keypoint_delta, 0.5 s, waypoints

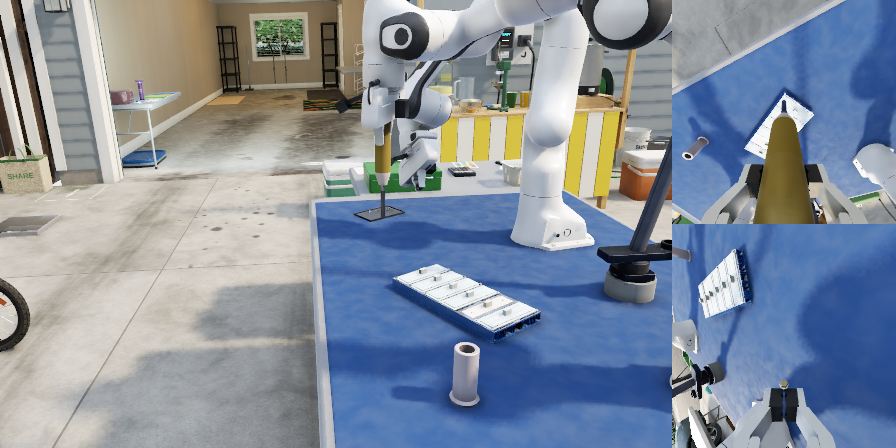R 230 402 1490, 4 78 -62, -31 60 74, 2. L 97 202 1162, -1 100 1, 36 0 93, 35. Camera 1322, -1 33 95, 100 3 0

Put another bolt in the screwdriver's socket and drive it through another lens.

R469526404514453462488456449 L500499500497500491504500509
